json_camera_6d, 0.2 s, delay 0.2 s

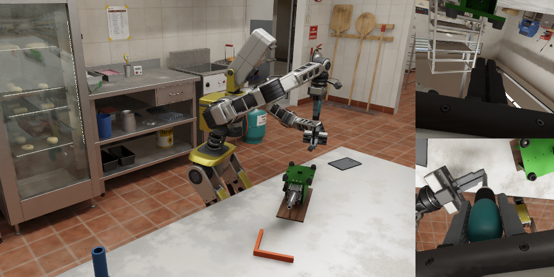R 484 -117 1615, 1 94 35, -52 31 -80, 34. L 487 36 1684, -35 41 -84, 93 12 -33, 2. Base. Camera 798, -1 -94 -35
{"right": {"position": [0.484, -0.117, 1.615], "rotation": [0.855, 0.174, -0.488, -0.518, 0.307, -0.799], "gripper": 0.034}, "left": {"position": [0.487, 0.036, 1.684], "rotation": [0.034, 0.902, 0.431, 0.935, 0.124, -0.333], "gripper": 0.002}, "base": [0.000, 0.000, 0.000]}

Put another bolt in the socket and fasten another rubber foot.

{"right": {"position": [0.484, -0.110, 1.618], "rotation": [0.855, 0.175, -0.488, -0.518, 0.307, -0.798], "gripper": 0.025}, "left": {"position": [0.487, 0.033, 1.683], "rotation": [0.033, 0.905, 0.425, 0.935, 0.122, -0.334], "gripper": 0.003}, "base": [0.000, 0.000, 0.000]}
